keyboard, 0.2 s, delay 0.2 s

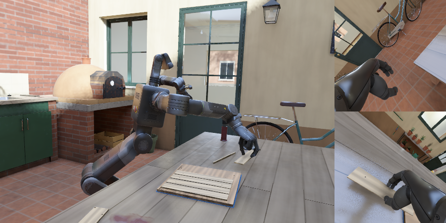R 409 367 1199, 0 100 0, 81 0 -58, 27, tips 15 27 124, 23 68 125, 6 70 125, -10 43 56, -22 42 51. L 170 244 1979, -1 100 0, -69 -1 -72, 39, tips 15 -20 124, 24 -74 126, 6 -74 126, -10 -40 66, -21 -39 60. Base. Camera 1198, 0 14 99, 100 -3 0

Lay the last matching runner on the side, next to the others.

R> a41 f2 s22 e13 x15 L> a1
